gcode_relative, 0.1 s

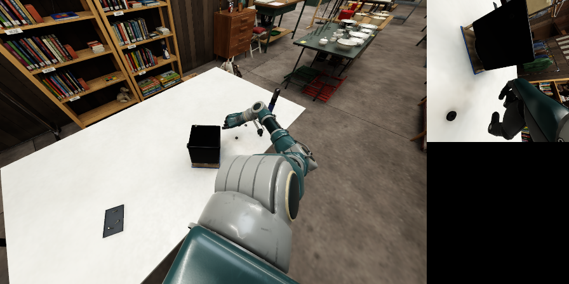R 264 -654 84, 42 -33 -84, 68 73 6, 17, tips 17 24 106, 17 70 108, 6 43 74, -10 40 66, -21 39 60. Base. Head -64 52. Camera 83 -74 715, 27 -55 -79, -90 -44 0

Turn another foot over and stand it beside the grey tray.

G91 G1 X-11.2 Y-1.2 Z-10.8 A-2.6 B-2.5 C-1.8 S16.8
